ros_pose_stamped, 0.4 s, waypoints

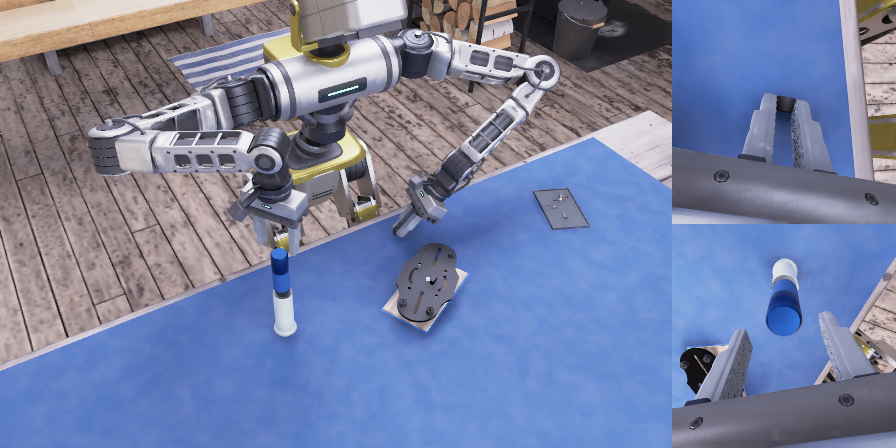R 361 -277 1013, 0 0 -100, -82 -57 0, 58. L 233 94 776, -14 -61 -78, -98 22 0, 15. Base. Camera 1171 -601 1854, -65 36 -68, 48 88 0
right_pose: {position: {x: 0.3606, y: -0.2772, z: 1.0128}, orientation: {x: -0.886, y: 0.464, z: -0.001, w: 0.002}}
right_gripper: {position: 0.0583}
left_pose: {position: {x: 0.2330, y: 0.0942, z: 0.7758}, orientation: {x: 0.591, y: -0.736, z: 0.206, w: 0.257}}
left_gripper: {position: 0.0146}
base: {forward: 0.0000, left: 0.0000, turn_left: 0.000}

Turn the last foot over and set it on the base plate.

right_pose: {position: {x: 0.3607, y: -0.2773, z: 1.0128}, orientation: {x: -0.886, y: 0.464, z: -0.001, w: 0.002}}
left_pose: {position: {x: 0.2340, y: 0.0954, z: 0.7879}, orientation: {x: 0.594, y: -0.738, z: 0.200, w: 0.252}}
left_gripper: {position: 0.0000}
